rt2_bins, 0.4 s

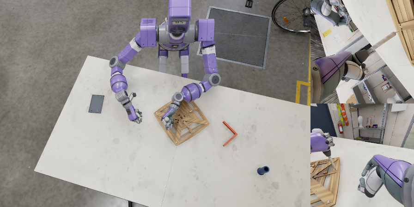R 581 -242 84, 0 57 -82, 100 0 0, 0, tips 18 36 107, 18 58 108, 7 43 74, -10 40 66. L 693 -47 168, 96 26 -5, -26 97 4, 0, tips 35 -64 102, 20 -39 67, 6 -38 66, -10 -35 60. Base. Camera 1170 -88 1689, -40 -4 -92, -1 100 -3

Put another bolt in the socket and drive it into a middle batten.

0 128 128 128 128 128 128 255 128 128 128 128 128 128 128 128 128 128 128 128 128 128 125 128 128 128 255 128 128 128 128 128 127 127 128 127 128 128 128 128 128 128
